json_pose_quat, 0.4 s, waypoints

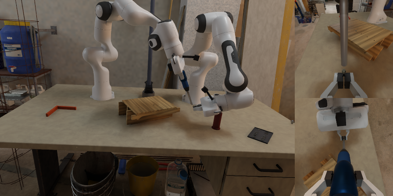R 505 158 302, 7 40 -92, 97 -25 -4, 37. L 521 245 131, -17 -94 -31, -98 18 0, 2. Camera 1473 -35 515, -94 2 -33, 0 100 5
{"right": {"position": [0.505, 0.158, 0.302], "rotation": [0.140, -0.776, -0.596, -0.151], "gripper": 0.037}, "left": {"position": [0.521, 0.245, 0.131], "rotation": [0.450, 0.518, -0.622, 0.378], "gripper": 0.002}}

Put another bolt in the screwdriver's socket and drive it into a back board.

{"right": {"position": [0.506, 0.162, 0.293], "rotation": [0.140, -0.777, -0.595, -0.150], "gripper": 0.027}, "left": {"position": [0.521, 0.245, 0.132], "rotation": [0.449, 0.520, -0.621, 0.377], "gripper": 0.000}}
